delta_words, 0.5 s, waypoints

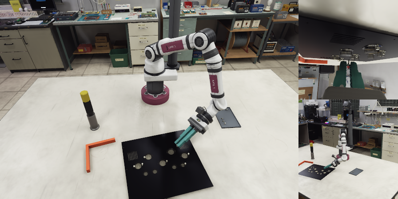R 104 628 488, -74 48 -48, 52 -5 -85, 6. Camera 675, -2 62 78, 100 3 0

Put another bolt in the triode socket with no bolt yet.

R left 8 down 13 near 5 tipaway 1 ccw 1 tipleft 3 close 6
